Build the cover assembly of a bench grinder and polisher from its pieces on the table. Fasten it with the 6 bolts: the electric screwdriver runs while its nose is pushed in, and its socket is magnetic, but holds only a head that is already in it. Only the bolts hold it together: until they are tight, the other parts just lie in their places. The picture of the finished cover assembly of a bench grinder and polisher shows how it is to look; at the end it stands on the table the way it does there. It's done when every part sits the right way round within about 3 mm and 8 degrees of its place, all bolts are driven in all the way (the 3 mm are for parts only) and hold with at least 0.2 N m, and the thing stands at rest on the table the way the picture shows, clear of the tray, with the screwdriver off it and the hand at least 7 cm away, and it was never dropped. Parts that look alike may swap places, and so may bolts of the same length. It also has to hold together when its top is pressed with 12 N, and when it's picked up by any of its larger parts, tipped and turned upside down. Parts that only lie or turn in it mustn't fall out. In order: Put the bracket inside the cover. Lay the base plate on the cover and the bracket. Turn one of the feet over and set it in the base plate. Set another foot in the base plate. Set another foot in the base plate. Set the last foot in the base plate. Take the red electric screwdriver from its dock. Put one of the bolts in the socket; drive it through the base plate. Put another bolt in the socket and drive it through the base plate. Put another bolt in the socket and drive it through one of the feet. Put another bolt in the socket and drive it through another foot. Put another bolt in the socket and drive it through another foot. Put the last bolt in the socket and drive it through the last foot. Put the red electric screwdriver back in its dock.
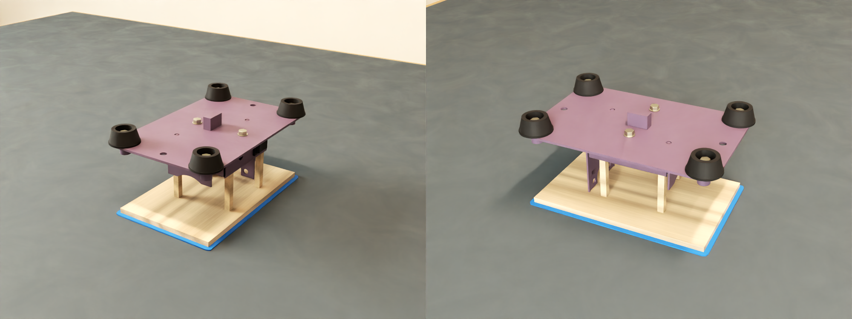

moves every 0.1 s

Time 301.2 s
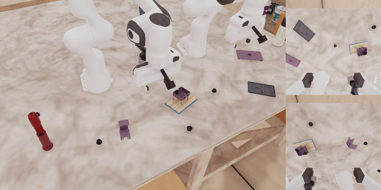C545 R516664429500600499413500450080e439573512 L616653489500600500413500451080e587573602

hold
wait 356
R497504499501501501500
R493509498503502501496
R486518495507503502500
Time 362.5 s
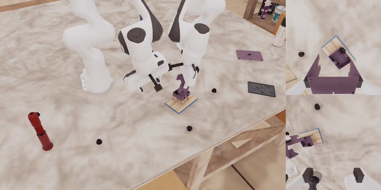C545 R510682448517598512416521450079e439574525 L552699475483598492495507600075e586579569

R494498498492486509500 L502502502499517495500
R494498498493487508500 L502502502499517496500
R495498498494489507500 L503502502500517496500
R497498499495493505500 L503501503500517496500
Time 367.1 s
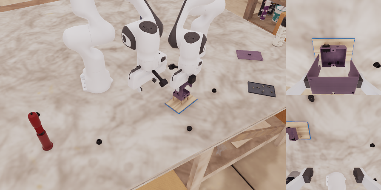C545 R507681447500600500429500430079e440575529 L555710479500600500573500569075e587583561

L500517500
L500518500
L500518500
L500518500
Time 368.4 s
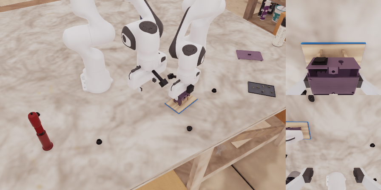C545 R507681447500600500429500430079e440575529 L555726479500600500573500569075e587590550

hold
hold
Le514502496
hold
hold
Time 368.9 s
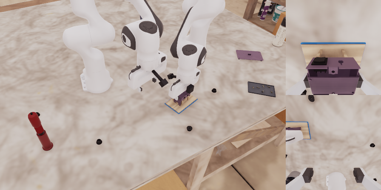C545 R507681447500600500429500430079e440575529 L555726479500600500573500569075e590591549

hold
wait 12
L500500500500500500514
hold
hold
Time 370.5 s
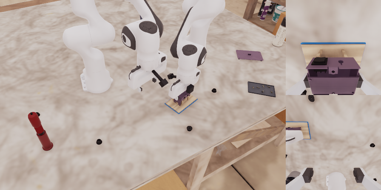C545 R507681447500600500429500430079e440575529 L555726479500600500573500569080e590591549

hold
hold
L500498500
L500495500
L500490500
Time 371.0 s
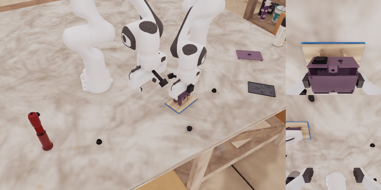C545 R507681447500600500429500430079e440575529 L555725479500600500573500569080e590590550

L499486500
L499487499
L500491500
L500495500
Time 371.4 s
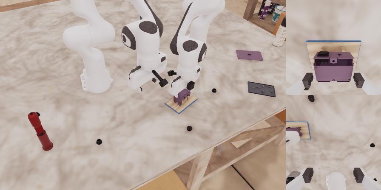C545 R507681447500600500429500430079e440575529 L555720479500600500573500569080e590588553

hold
hold
hold
hold
Le507501498
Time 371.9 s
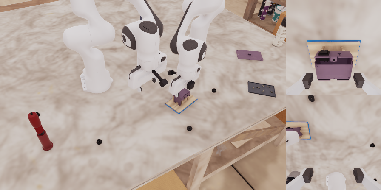C545 R507681447500600500429500430079e440575529 L555720479500600500573500569080e590587553

hold
L501500500
hold
hold
hold
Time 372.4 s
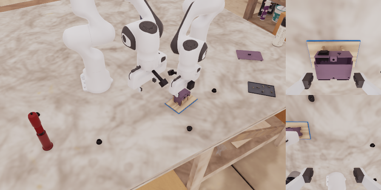C545 R507681447500600500429500430079e440575529 L555720479500600500573500569080e592588553

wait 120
L500498500
L500494500
L501489501
L503484501500498500500
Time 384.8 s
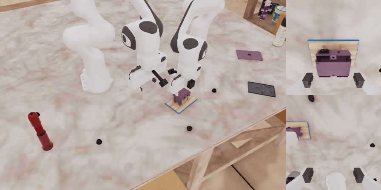C545 R507681447500600500429500430079e440575529 L555717479500600500573500569080e592586555

L508482502500494500500
L517483506500488500500
L524486508500483500500
L528488508501482500500
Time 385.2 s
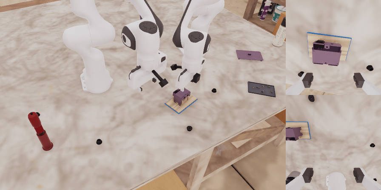C545 R507681447500600500429500430079e440575529 L562710481500600499560500580080e592582563

L529490509501482500500
L530491509500481500500
L529492510500481500500
L529491509501481499500
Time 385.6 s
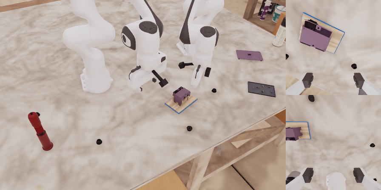C545 R507681447500600500429500430079e440575529 L575706486499600500535501594080e592578572

L528491509501482499489
L529490509500482500500
L528490510500482500475
L527490509500483499500
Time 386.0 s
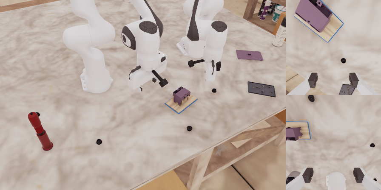C545 R507681447500600500429500430079e440575529 L585702489500600500511500599062e591575580

L527491509501483499481
L526491508501483500500
L525492510500482500492
L525493511500482500500
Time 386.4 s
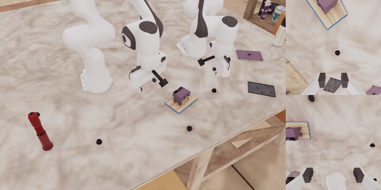C545 R507681447500600500429500430079e440575529 L598698494500600500480500598030e590574586

L525494512500483500500
L526496514501482500500
L526497516501482499500
L525499518500482499500
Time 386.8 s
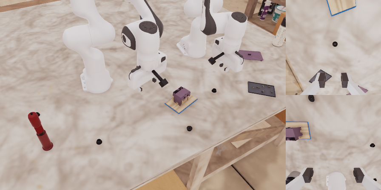C545 R507681447500600500429500430079e440575529 L608696499499600500457499591030e589573591

L525500518500482500500
L525501519500481500500
L524501519500481500500
L523502520500482499500
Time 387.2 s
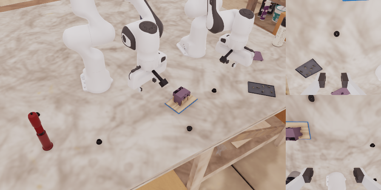C545 R507681447500600500429500430079e440575529 L620696509499600500431500572030e588573596

L524502520501482499500
L523503520501482500500
L523502520500482500500
L523502520500482500500
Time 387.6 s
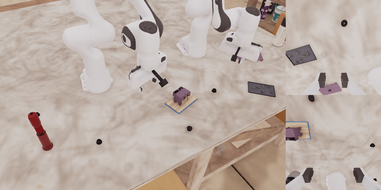C545 R507681447500600500429500430079e440575529 L630697518500600500414500550030e587573599

L524501519500482500500
L524501519501482499500
L523500519501482499500
L522501519500482500500
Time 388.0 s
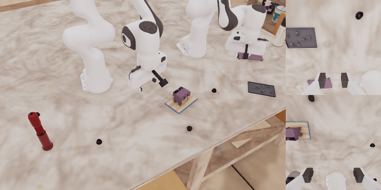C545 R507681447500600500429500430079e440575529 L639697525500600500404500528030e587573600

L523503520500482500500
L523504520500482500500
L522504521500482500500
L521504521501482499500
